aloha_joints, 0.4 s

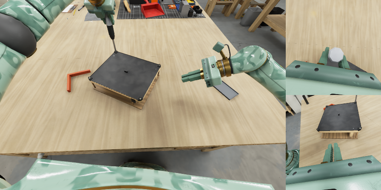R joints 57 52 -47 104 -93 73 -73, 504 -144 920, 8 82 -57, 100 -8 1, 6. L joints 100 22 -71 51 91 -90 53, 758 229 1019, 51 -1 -86, -2 -100 0, 28. Torso joints 254. Base. Camera 170 6 1275, 55 5 -84, 9 -100 0
[1.751, 0.390, -1.246, 0.894, 1.589, -1.577, 0.917, 0.26, 0.993, 0.913, -0.829, 1.819, -1.626, 1.272, -1.274, 0.06, 0.254, 0.000, 0.000, 0.000]

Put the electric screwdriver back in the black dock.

[1.758, 0.386, -1.240, 0.880, 1.603, -1.592, 0.911, 0.00, 0.994, 0.913, -0.829, 1.819, -1.626, 1.272, -1.274, 0.07, 0.253, 0.000, 0.000, 0.000]
